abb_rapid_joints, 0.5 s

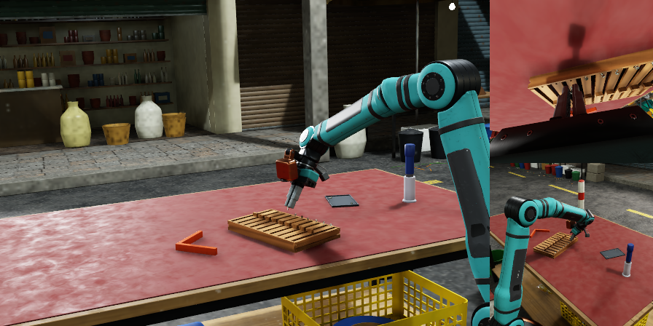R joints -2 14 101 34 71 -108, 753 137 63, -5 53 -85, -99 -11 -1, 6. Base. Camera -666 1140 532, 85 -50 -19, -52 -85 -5
MoveAbsJ [-1.6,13.6,101.4,33.6,70.6,-107.9], vmax, fine, tool0;
g_MoveTo 6.0;
Set_base [0.0,0.0,0.0];

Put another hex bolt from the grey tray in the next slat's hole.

MoveAbsJ [-1.6,14.3,101.8,34.6,70.8,-109.2], vmax, fine, tool0;
g_MoveTo 3.3;
Set_base [0.0,-0.2,0.0];
